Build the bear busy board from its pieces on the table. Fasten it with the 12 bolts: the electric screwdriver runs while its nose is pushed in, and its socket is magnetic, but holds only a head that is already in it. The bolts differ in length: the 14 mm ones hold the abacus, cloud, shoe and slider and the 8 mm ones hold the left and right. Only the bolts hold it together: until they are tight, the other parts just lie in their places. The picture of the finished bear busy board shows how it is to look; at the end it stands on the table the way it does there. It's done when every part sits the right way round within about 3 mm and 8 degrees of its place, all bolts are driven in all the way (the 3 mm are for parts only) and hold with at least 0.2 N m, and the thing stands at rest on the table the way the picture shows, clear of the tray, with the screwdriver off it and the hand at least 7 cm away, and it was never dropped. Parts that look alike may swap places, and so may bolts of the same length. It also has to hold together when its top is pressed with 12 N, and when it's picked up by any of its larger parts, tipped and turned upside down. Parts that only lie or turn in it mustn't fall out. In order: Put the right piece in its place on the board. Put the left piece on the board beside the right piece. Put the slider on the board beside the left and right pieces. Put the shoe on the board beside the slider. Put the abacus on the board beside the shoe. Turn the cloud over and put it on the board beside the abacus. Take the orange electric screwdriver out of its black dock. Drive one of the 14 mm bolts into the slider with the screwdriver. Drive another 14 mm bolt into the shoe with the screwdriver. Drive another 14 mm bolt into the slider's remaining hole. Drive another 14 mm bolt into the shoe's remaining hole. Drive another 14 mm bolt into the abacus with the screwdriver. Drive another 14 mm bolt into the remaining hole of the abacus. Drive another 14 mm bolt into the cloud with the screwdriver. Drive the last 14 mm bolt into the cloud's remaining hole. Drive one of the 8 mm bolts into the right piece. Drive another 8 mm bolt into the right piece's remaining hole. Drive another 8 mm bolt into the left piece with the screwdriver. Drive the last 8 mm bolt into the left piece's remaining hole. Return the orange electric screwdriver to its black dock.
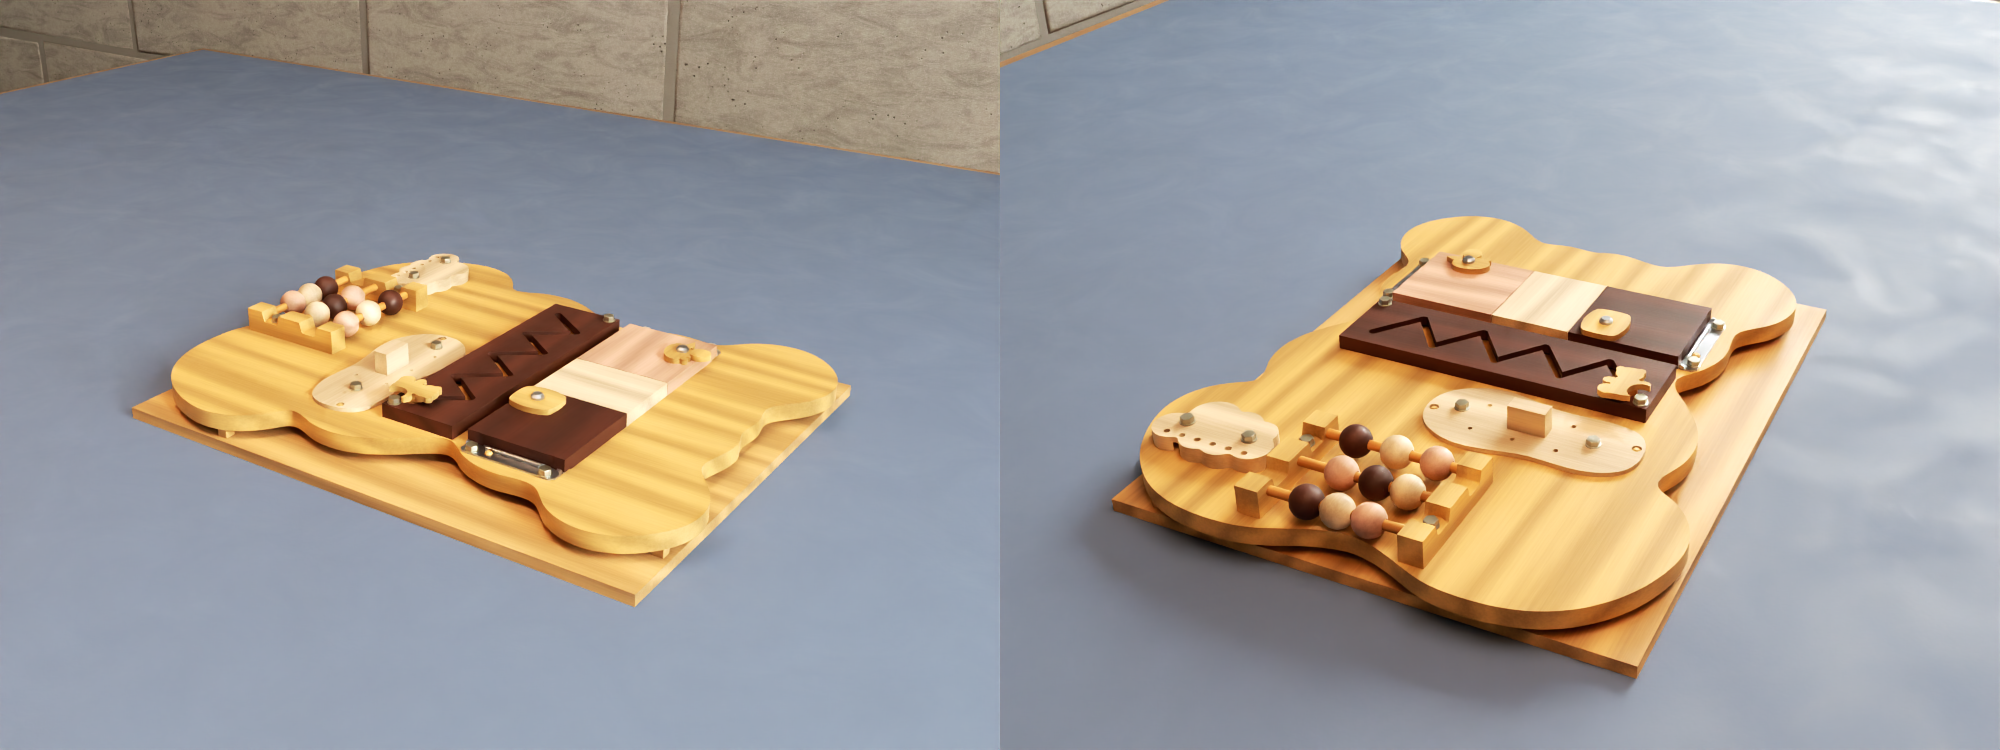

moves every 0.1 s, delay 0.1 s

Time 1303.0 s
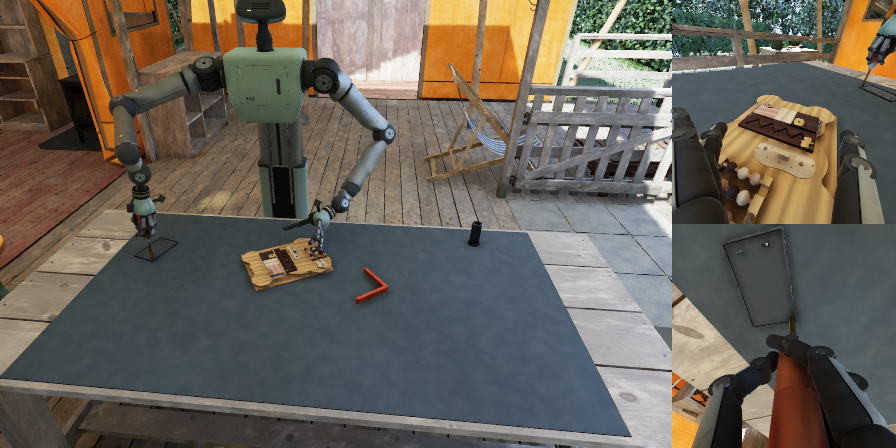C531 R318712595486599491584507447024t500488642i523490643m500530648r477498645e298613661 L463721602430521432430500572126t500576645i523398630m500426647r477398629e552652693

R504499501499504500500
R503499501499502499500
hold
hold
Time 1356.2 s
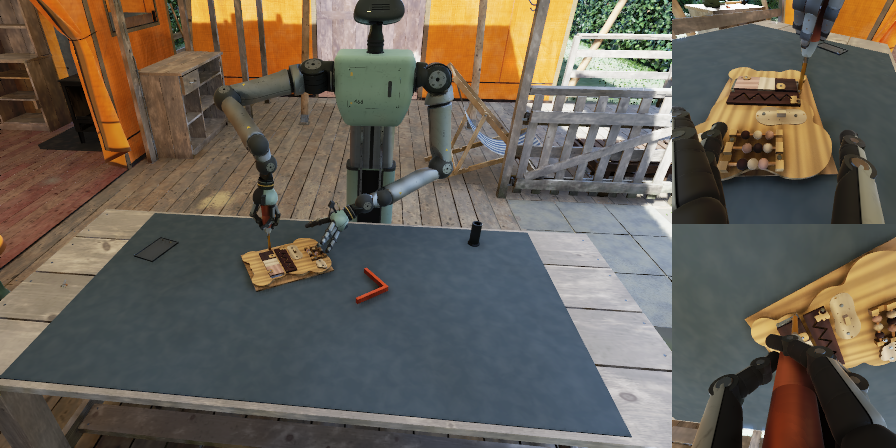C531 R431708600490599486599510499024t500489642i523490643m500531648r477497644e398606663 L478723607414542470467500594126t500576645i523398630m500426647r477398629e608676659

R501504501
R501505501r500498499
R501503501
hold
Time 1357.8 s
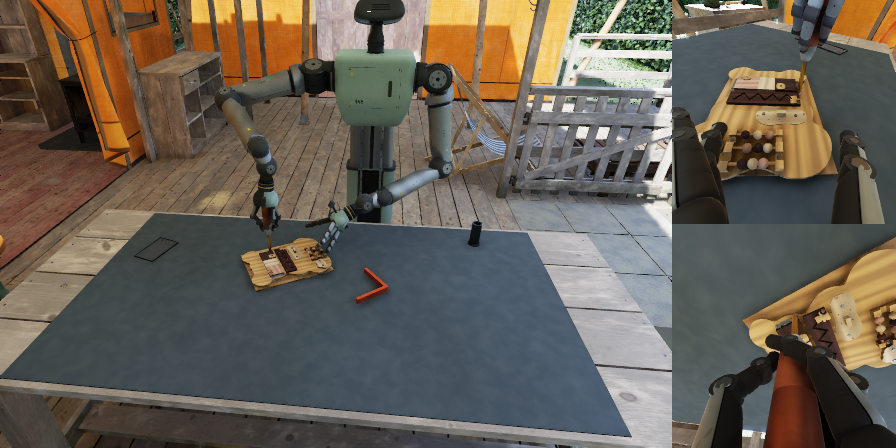C531 R432710600490598486599510498024t500489642i523490642m500531647r477497644e398606662 L478723607414542470467500594126t500576645i523398630m500426647r477398629e608676659

hold
hold
hold
R501504502
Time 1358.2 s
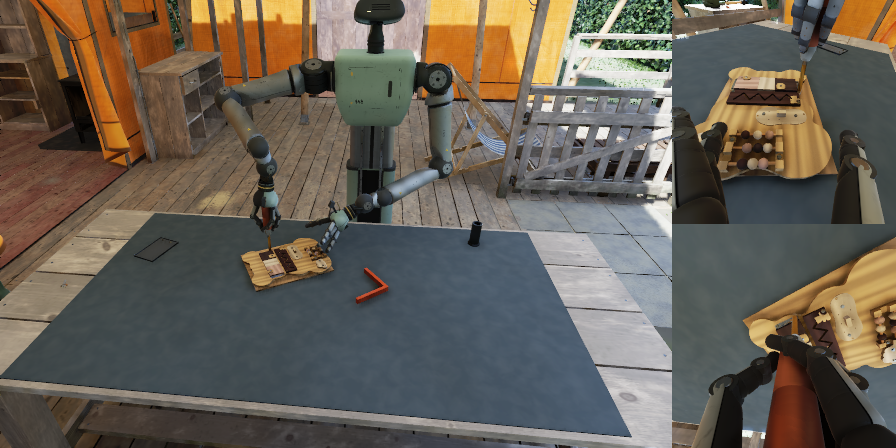C531 R432710600490598486599510498024t500489642i523490642m500531647r477497644e398607662 L478723607414542470467500594126t500576645i523398630m500426647r477398629e608676659

hold
hold
hold
hold
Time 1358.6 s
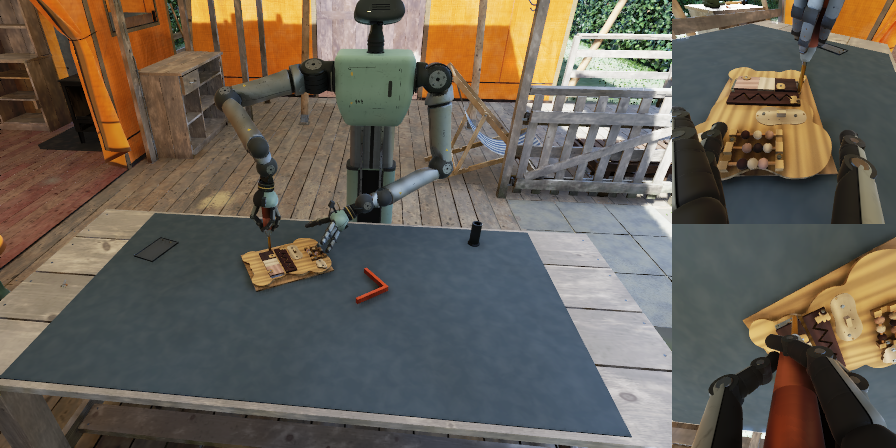C531 R432710600490598486599510498024t500489642i523490642m500531647r477497644e398607662 L478723607414542470467500594126t500576645i523398630m500426647r477398629e608676659

R501504502
hold
hold
hold
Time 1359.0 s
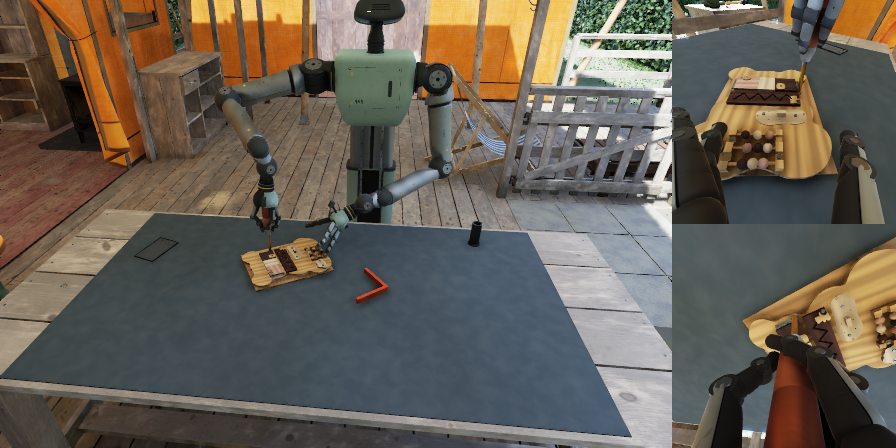C531 R432710600490598486599510498024t500489642i523490642m500531647r477497644e398607662 L478723607414542470467500594126t500576645i523398630m500426647r477398629e608676659

R500504502
hold
Ri500502501
R501504502i500501500r500500501
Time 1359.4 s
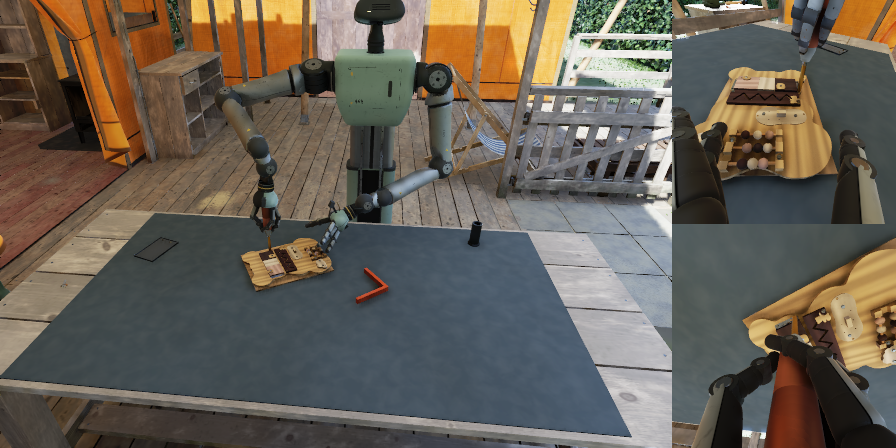C531 R431710600490598486600510499024t500489642i523489642m500531647r477496644e398607663 L478723607414542470467500594126t500576645i523398630m500426647r477398629e608676659

hold
hold
Ri500502501r500499499
hold
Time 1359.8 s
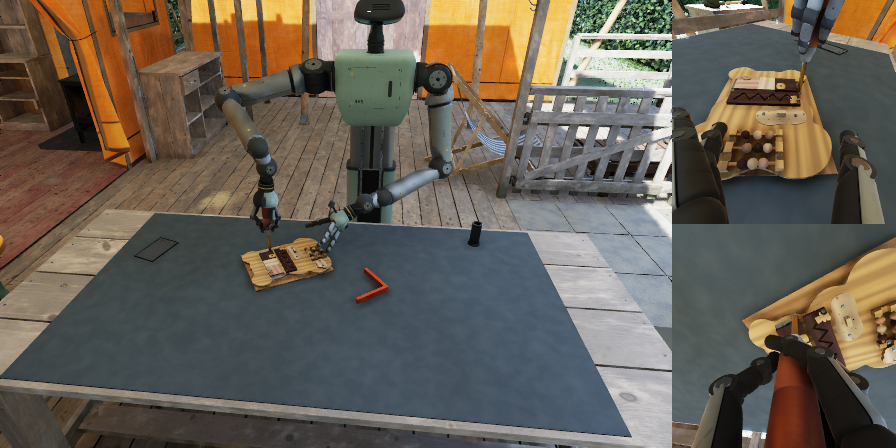C531 R432710600490598486599510498024t500489642i523489641m500531647r477497645e398607662 L478723607414542470467500594126t500576645i523398630m500426647r477398629e608676659

hold
hold
hold
hold
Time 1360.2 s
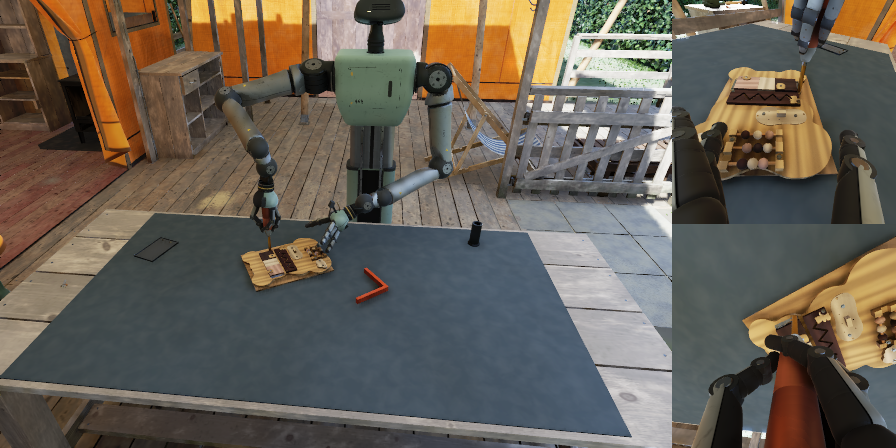C531 R431710600490598486599510498024t500489642i523489642m500531647r477496644e398607662 L478723607414542470467500594126t500576645i523398630m500426647r477398629e608676659

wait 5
Ri500503502
hold
Rm500466488
Ri500502501
hold
hold
Re507550524
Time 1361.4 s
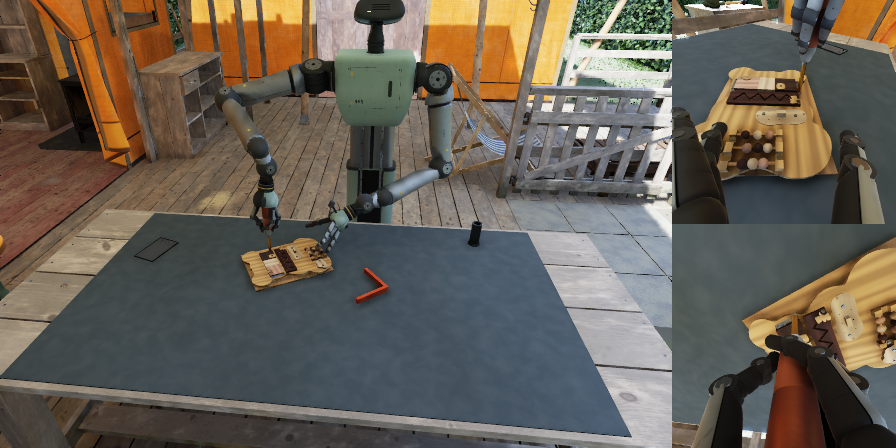C531 R431710600490598486599510498024t500489642i523489642m500531647r477496644e398607662 L478723607414542470467500594126t500576645i523398630m500426647r477398629e608676659

Ri500503502
hold
hold
Ri500502501
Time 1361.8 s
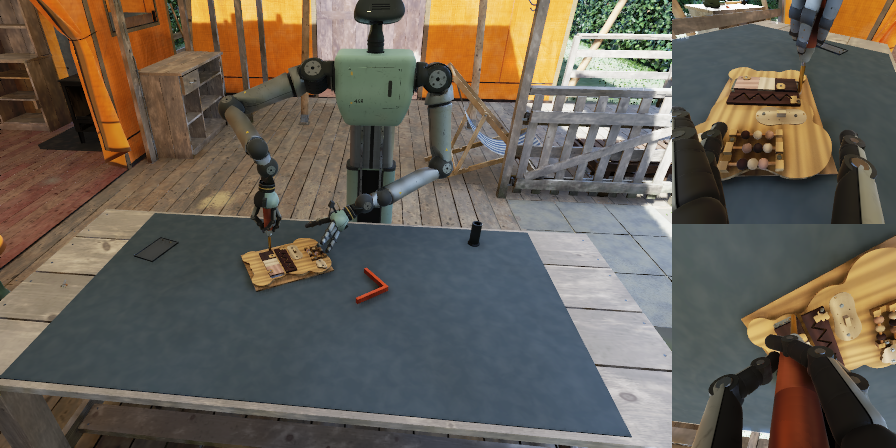C531 R432710600490598486599510499024t500490642i523490642m500531648r477497644e400619668 L478723607414542470467500594126t500576645i523398630m500426647r477398629e608675659

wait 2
Rt500516492i500505503m500469490r500502501
Rt500511495i500508504m500473492r500505502
Rt500505498i500510505m500477494r500506502
R500504503501500500500t500502500m500479496
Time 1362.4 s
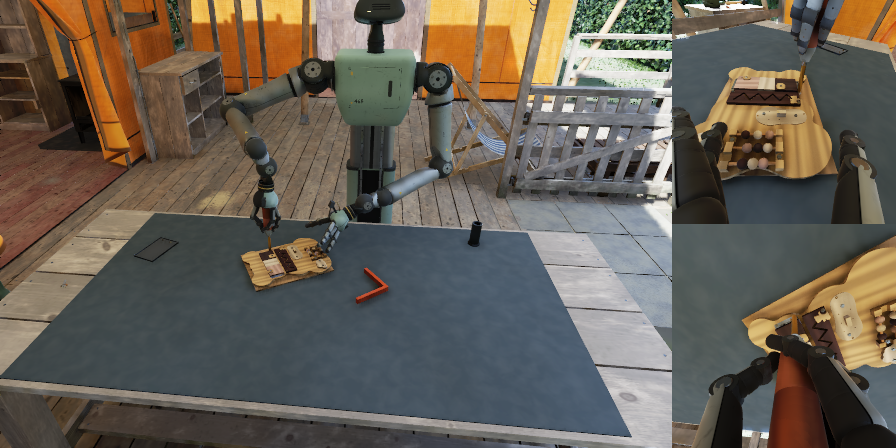C531 R432710600490598486600510499025t500489642i523491643m500532648r477498645e400619668 L478723607414542470467500594126t500576645i523398630m500426647r477398629e608675659

R500504502502500499500t500500501m500480496
R500504502504500499500t500499501m500481497r500502501
R500504502505500499500t500499500i500509504m500482497r500501500
R500503503505500498500t500499500m500483497
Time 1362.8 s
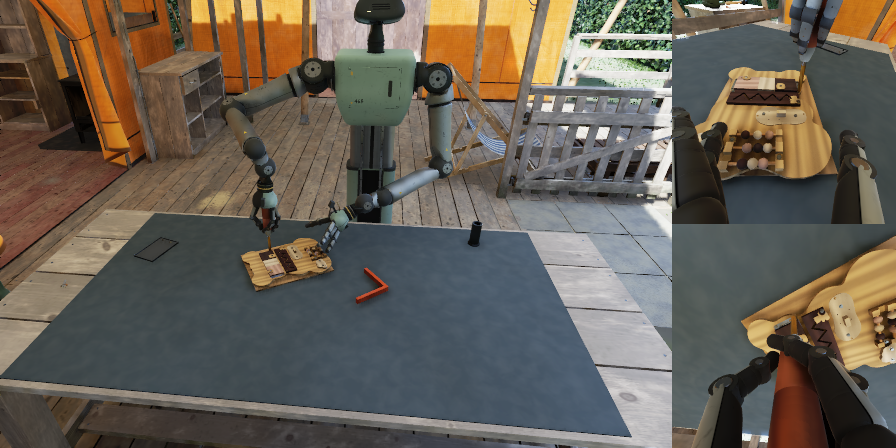C531 R432710600493599489600507499026t500487643i523492643m500531648r477500646e400619667 L478723607414542470467500594126t500576645i523398630m500426647r477398629e608675659

R500503504506500498500t500499500m500484497r500502500e503500491
R500503504506499498500t500499500m500485497r500503501
R500503504506499498500i500507503m500486498e503500488
R500503504507500498500m500487498
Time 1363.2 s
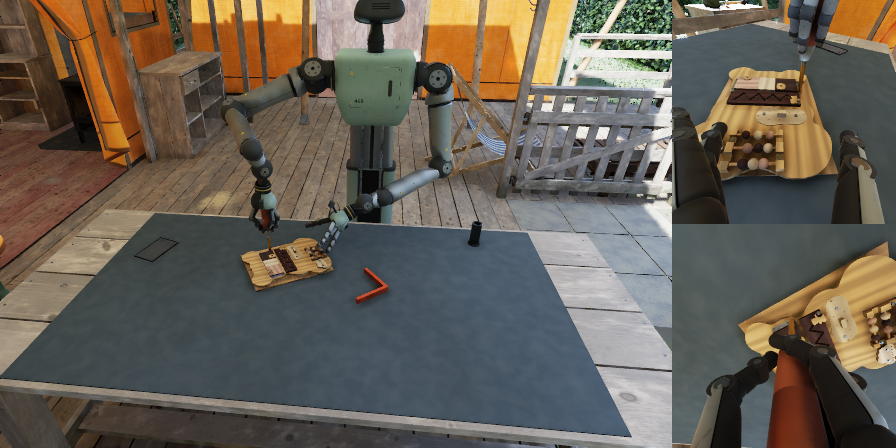C531 R432710599497600494600503499027t500485644i523493644m500530648r477500645e400618664 L478723606414542470467500594126t500576645i523398630m500426647r477398629e608675659

R500503504506500499500
Rm500489498
hold
hold
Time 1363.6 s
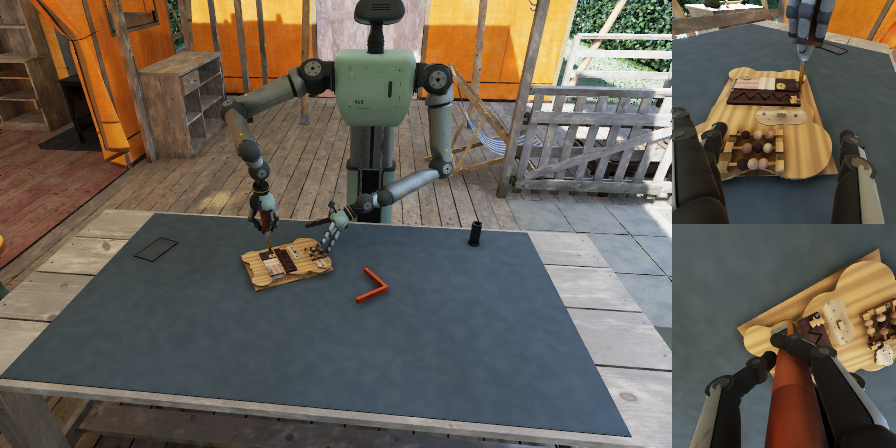C531 R431710599499600499600501499028t500483644i523495645m500529648r477500645e401618662 L478723607414542470467500594126t500576645i523398630m500426647r477398629e608676659

Ri500504502r500504502
hold
hold
Rr500503501
hold
hold
Ri500503501m500490498
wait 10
Ri500503501
hold
hold
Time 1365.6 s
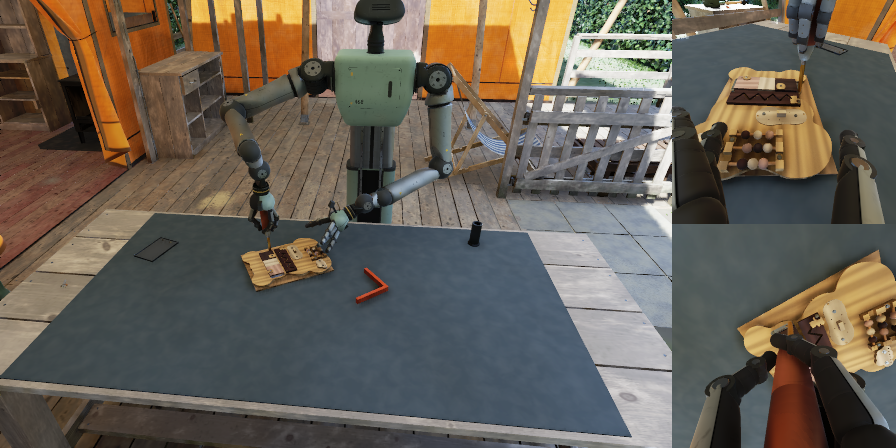C531 R431710599499600499600501499028t500483644i523495644m500529648r477501645e401619662 L478723607414542470467500594126t500576645i523398630m500426647r477398629e608676659

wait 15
Ri500502501
hold
hold
hold
R501501504t500509497i500498499m500487498r500499500e501498496
R501499505t500519491i500493496m500481496r500494497
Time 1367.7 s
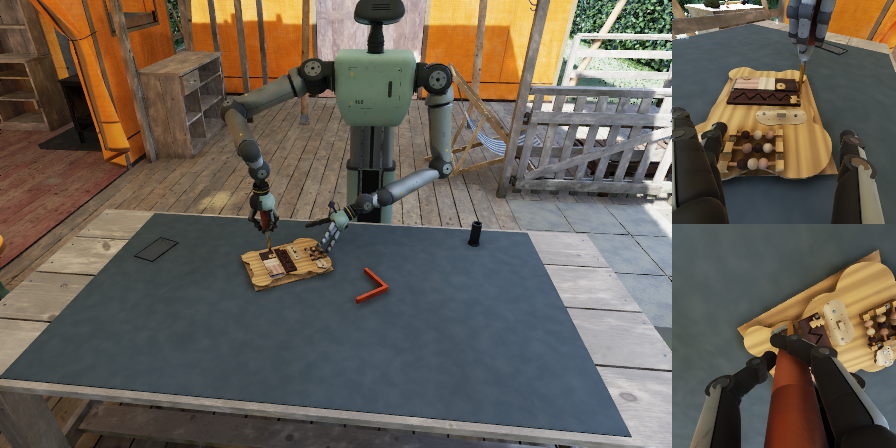C531 R431710599499600499600501499028t500483644i523494644m500528648r477501645e401618662 L478723607414542470467500594126t500576645i523398630m500426647r477398629e608676659

R498498505502500498500t500528484i500488492m500476493r500489494e498492500
R492500505501500493500t500528484m500475492
R487502505500499488500i500492495
R484503506500499485500m500475492r500493497
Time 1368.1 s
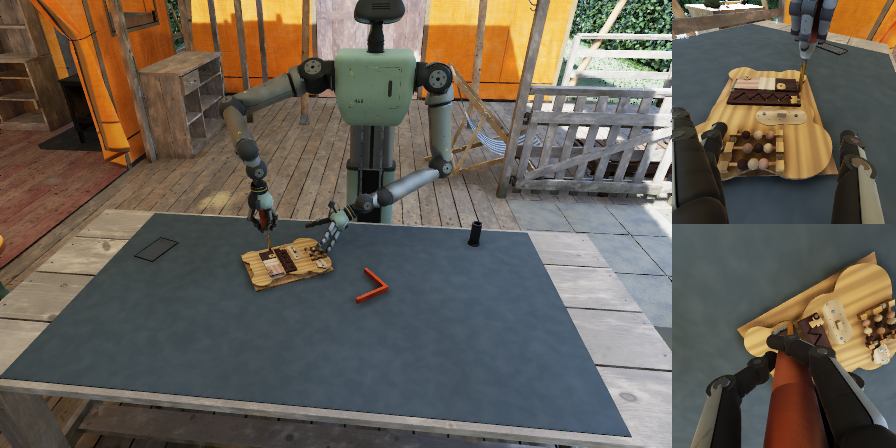C531 R429710600506600498600494499025t500485643i523491641m500528648r477497643e399614666 L478723606414542470467500594126t500576645i523398630m500426647r477398629e608675659

R483505506500500483500
R484506506500500483500i500494497r500494498
R485506505499499484500
R487506505499499486500
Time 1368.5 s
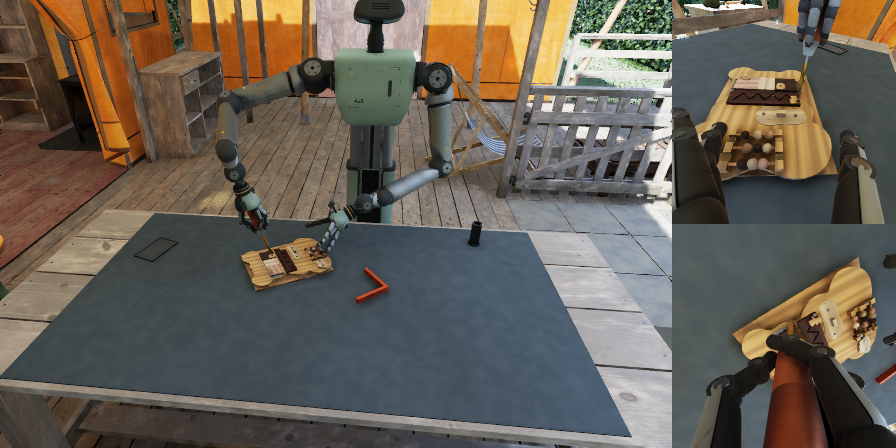C531 R422712601530595496595470499025t500485643i523491642m500528648r477497644e397612671 L478723607414542470467500594126t500576645i523398630m500426647r477398629e608675659

R492503505500500491500t500527484m500474492
R498498504501500496500
R501491503
R502482502r500495497
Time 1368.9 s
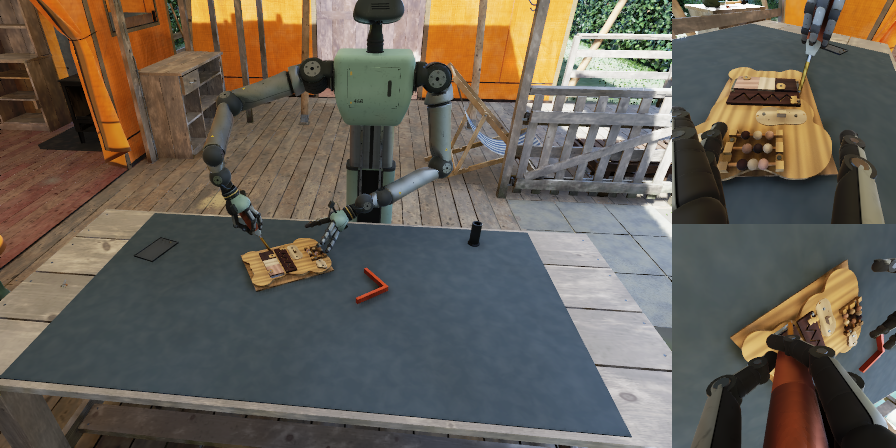C531 R419713601541591495591459500025t500485643i523491642m500528648r477497644e397612672 L478723606414542470467500594126t500576645i523398630m500426647r477398629e608675659

R501475500
R500474500501499500500
R500480501
R501490501r500496498
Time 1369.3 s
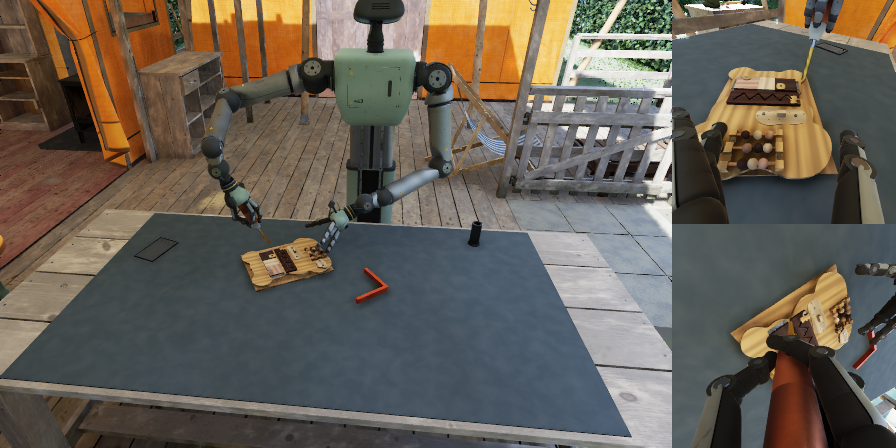C531 R419703601541591496591459500025t500486643i523491642m500528648r477497644e396609673 L478723607414542470467500594126t500576645i523398630m500426647r477398629e608675659

Ri500495497
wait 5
Rr500496499
Rt500527483
hold
Ri500495498
hold
Rm500473491
Ri500495497
hold
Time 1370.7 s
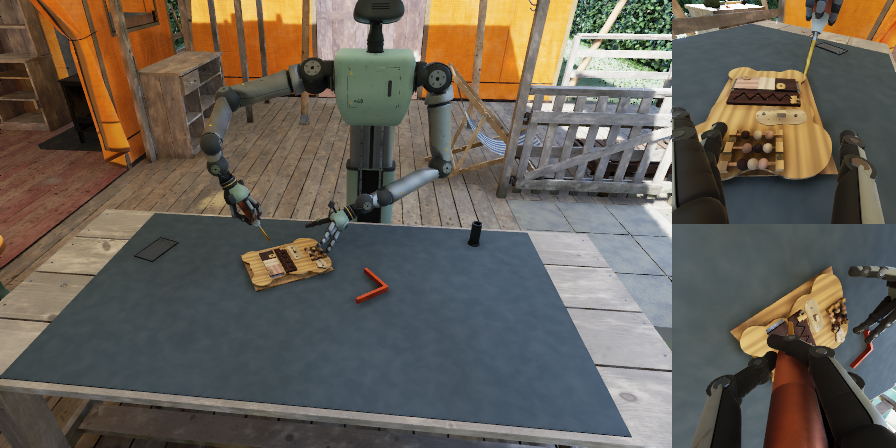C531 R419702601541591496591459500025t500486643i523492643m500529648r477498645e396609672 L478723607414542470467500594126t500576645i523398630m500426647r477398629e608675659

hold
hold
hold
hold
Rr500496498
hold
hold
hold
Ri500496498
Rt500528483
hold
hold
hold
hold
hold
Rr500497499
hold
hold
Rr500496498
hold
hold
hold
Rr500497499
hold
Ri500496498
hold
Rr500496498
hold
hold
hold
Rr500497499
hold
hold
hold
hold
Ri500497498
hold
hold
hold
hold
hold
hold
Ri500497499
hold
hold
hold
Ri500496498
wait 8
Rm500472490
Rt500528482
Ri500497498
hold
hold
hold
Rr500497499
hold
Ri500497499
hold
hold
Rr500497498
hold
hold
hold
Rr500498499
hold
hold
hold
Ri500496498
hold
Rr500498500
hold
hold
Rr500497499
hold
hold
hold
hold
hold
B500499500
B500494500
B500487500
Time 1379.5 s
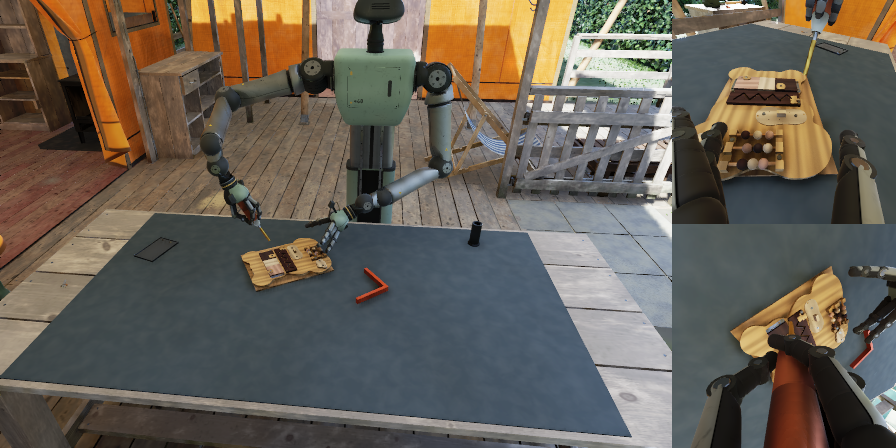C531 R419702601541591496591459500025t500486643i523492643m500529648r477498645e395609672 L478723607414542470467500594126t500576645i523398630m500426647r477398629e607675659

B500479500
B500472500
B499465500
B499459500
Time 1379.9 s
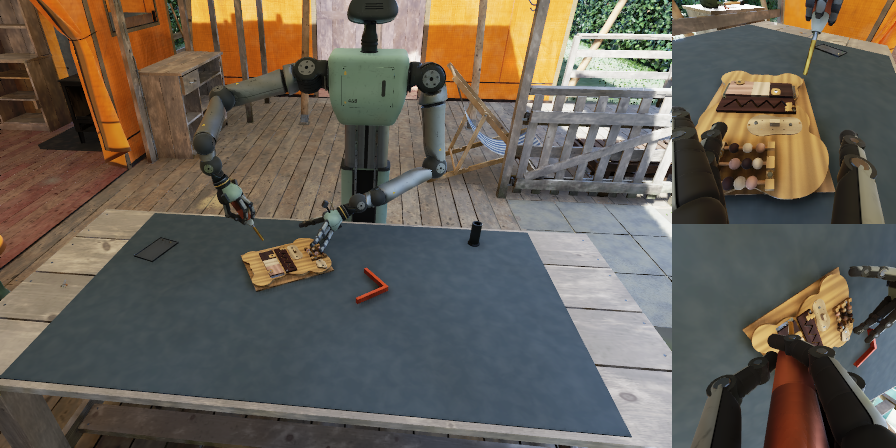C531 R409702602541591496591459500025t500486643i523492643m500529648r477498645e383609674 L468723608414542470467500594126t500576645i523398630m500426647r477398629e595675661

B500454500
B500450500
B499446500
B499443500
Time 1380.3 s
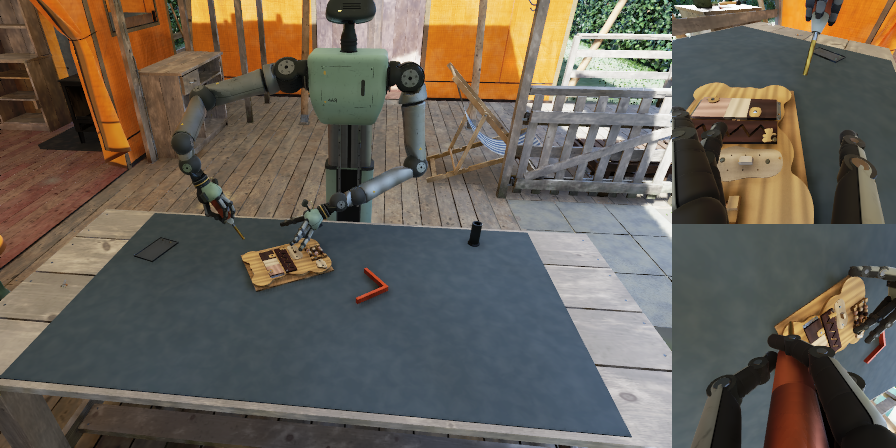C531 R388702605541591496591459500025t500486643i523492643m500529648r477498645e361609676 L447723610414542470467500594126t500576645i523398630m500426647r477398629e573675663

B499440500
B499439499
B500438499
B500439500
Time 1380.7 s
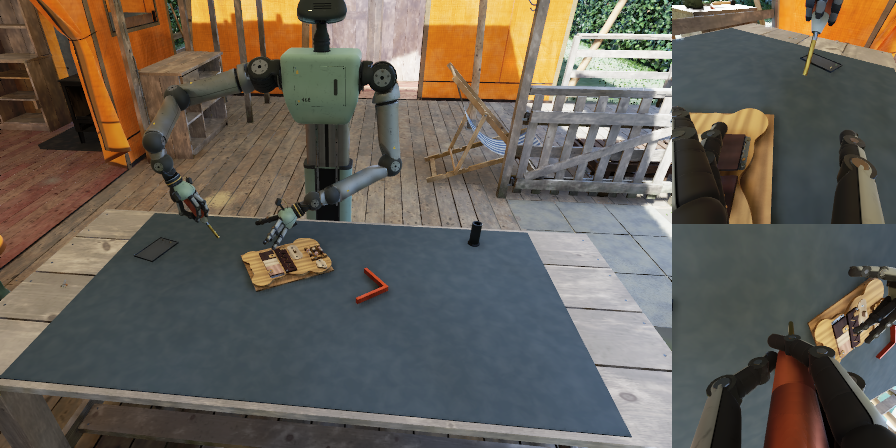C531 R361702608541591496591459500025t500486643i523492643m500529648r477498645e334609680 L420723613414542470467500594126t500576645i523398630m500426647r477398629e547675666

B499440500
B499442500
B500445500
B500450500
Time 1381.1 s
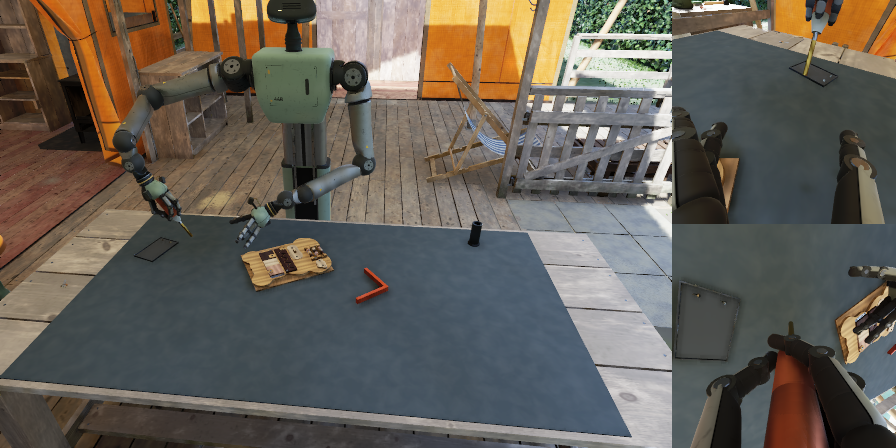C531 R335702611541591496591459500025t500486643i523492643m500529648r477498645e309608682 L394723616414542470467500594126t500576645i523398630m500426647r477398629e521675669

Ri500497498 B499453500
B499459500
B500464500
B500471500
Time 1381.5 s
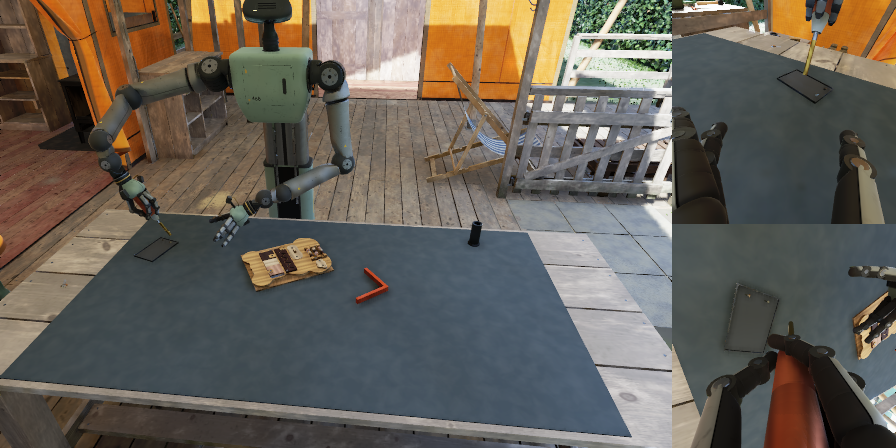C531 R315702613541591496591459500025t500486643i523492643m500529648r477498645e290608684 L374723618414542470467500594126t500576645i523398630m500426647r477398629e503675671

B500478500
Ri500497499 B500486500
B500493500
hold
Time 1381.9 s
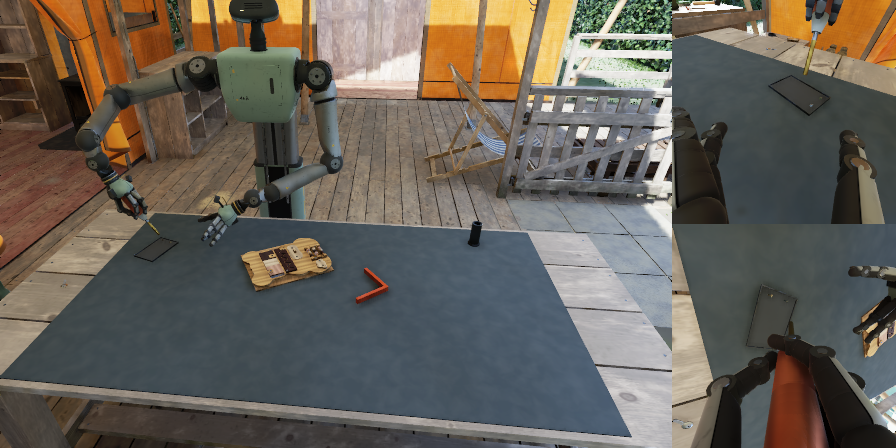C531 R306702614541591496591459500025t500486643i523492643m500529648r477498645e283608685 L365724619414542470467500594126t500576645i523398630m500426647r477398629e496675672

hold
hold
hold
hold
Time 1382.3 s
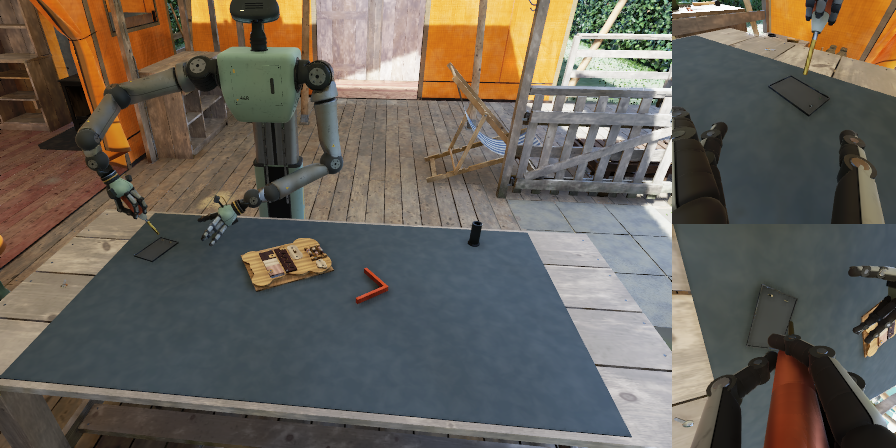C531 R307702614541591496591459500025t500486643i523492643m500529648r477498645e283609685 L366723619414542470467500594126t500576645i523398630m500426647r477398629e496675672

hold
hold
hold
hold
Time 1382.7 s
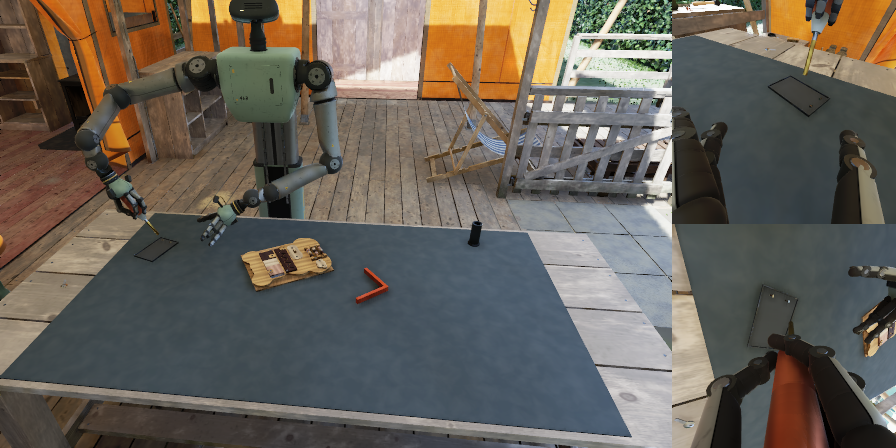C531 R306702614541591496591459500025t500486643i523492643m500529648r477498645e283609685 L365723619414542470467500594126t500576645i523398630m500426647r477398629e496675672

hold
hold
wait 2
R502498501
R505497502500500502500
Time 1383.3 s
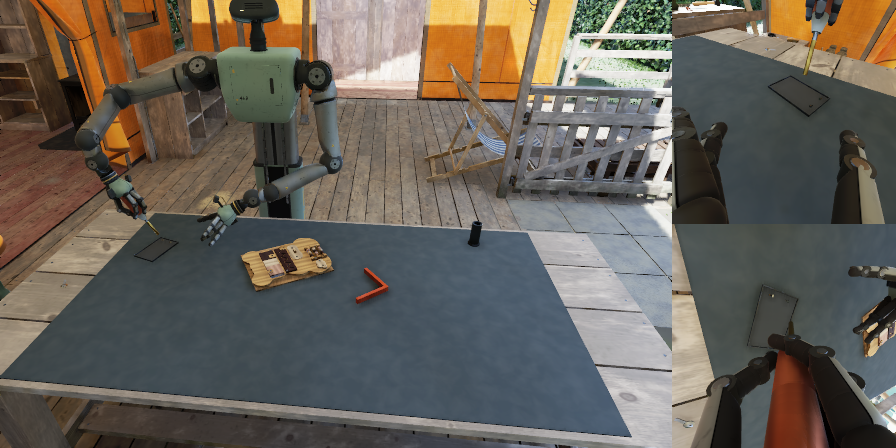C531 R307702614541591496591459500025t500486643i523492643m500529648r477498645e283609685 L366723619414542470467500594126t500576645i523398630m500426647r477398629e496675672

R509497504500500505500
R517497505499500510500
R525497507498500514500
R530497509498499517500
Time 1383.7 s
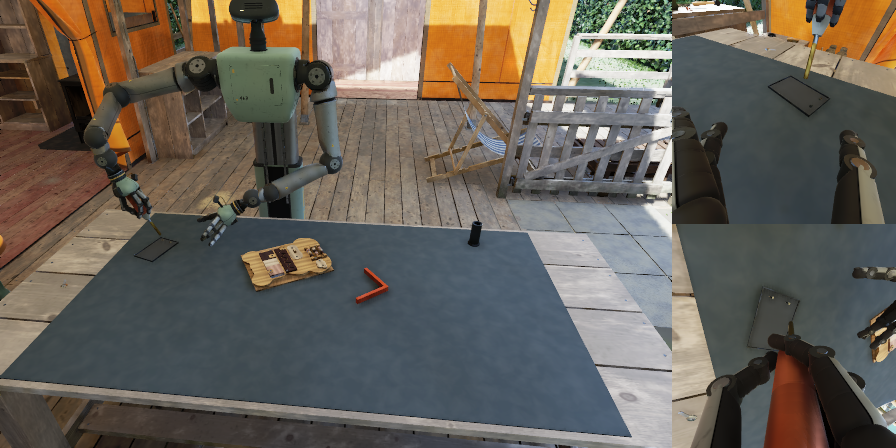C531 R313702616528596495596472500025t500486643i523492643m500529648r477498645e283607687 L365723619414542470467500594126t500576645i523398630m500426647r477398629e496675672

R532498510499499518500
R531501509499500517500
R526505507499500515500t500527483i500496498
R519507504499500511500
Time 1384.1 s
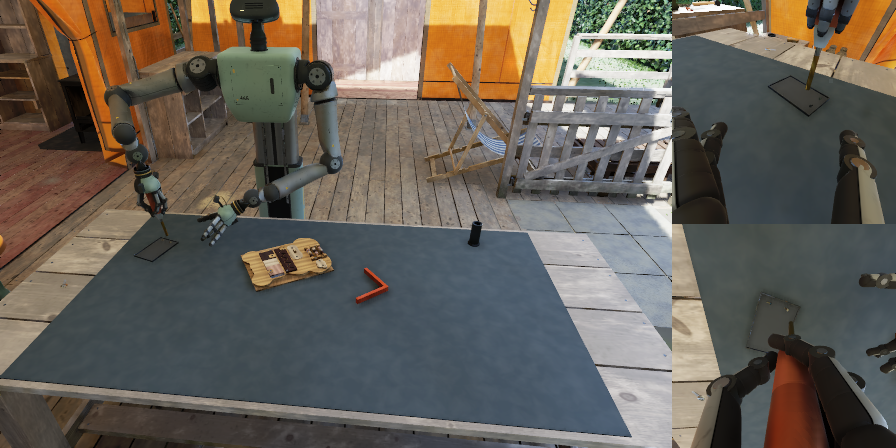C531 R325704619502600494600498501025t500486643i523492643m500529648r477498645e285612682 L366723619414542470467500594126t500576645i523398630m500426647r477398629e496675672

R511507502499500507500e506508486
R505506502
R502503502
R501501502
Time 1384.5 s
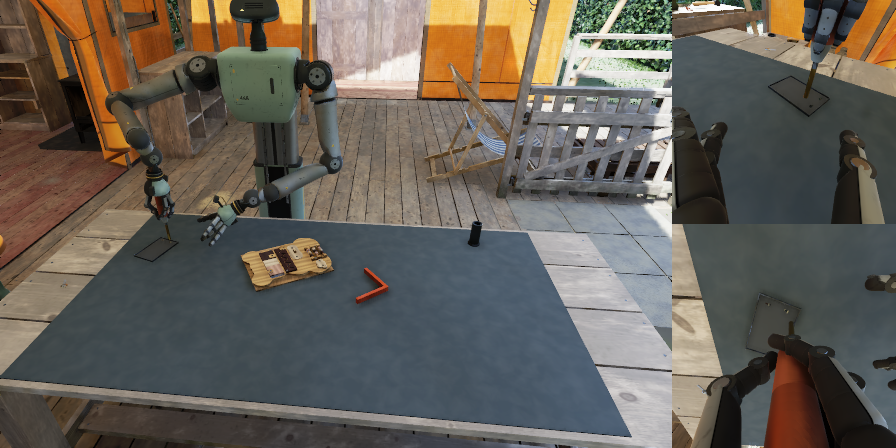C531 R327707619496600493600504501025t500486643i523492643m500529648r477498645e286614679 L366723619414542470467500594126t500576645i523398630m500426647r477398629e496675672

Re500498497
hold
hold
hold
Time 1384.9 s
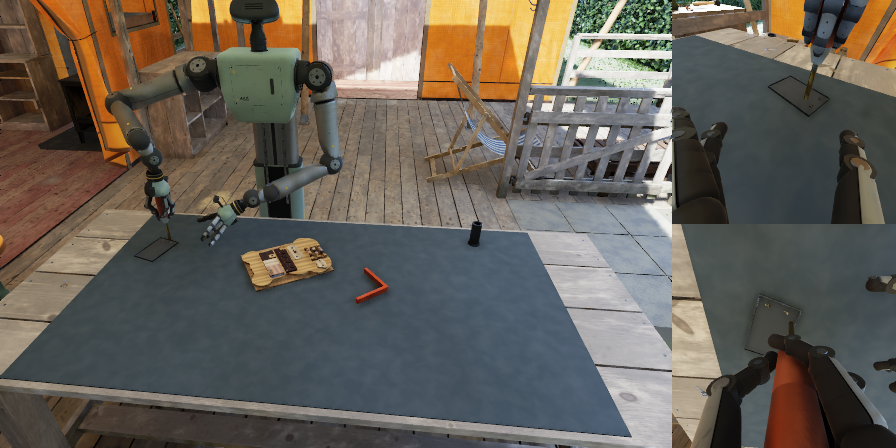C531 R327707620496600493600504501025t500486643i523492643m500529648r477498645e286614678 L366723619414542470467500594126t500576645i523398630m500426647r477398629e496675672

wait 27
R500499503
R500501505
R499504508500500501500
R498505509
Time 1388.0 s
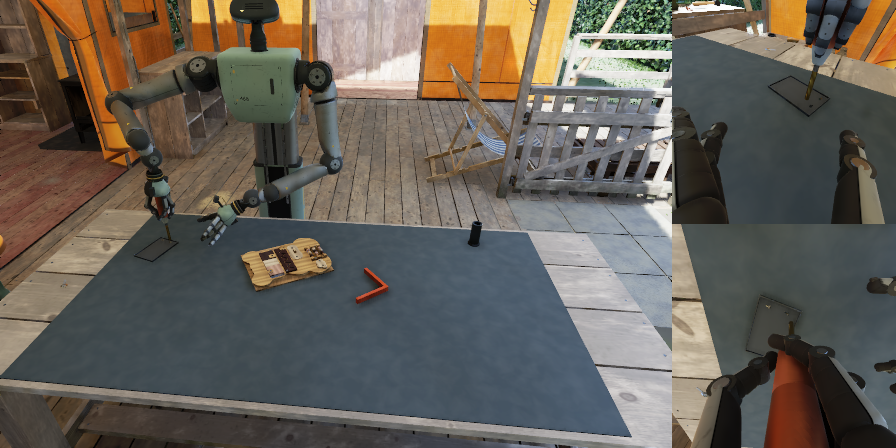C531 R327708621496600493600504501025t500486643i523492643m500529648r477498645e286614679 L366723619414542470467500594126t500576645i523398630m500426647r477398629e496675672

R499505509
R500505507
R501504504
R501503502
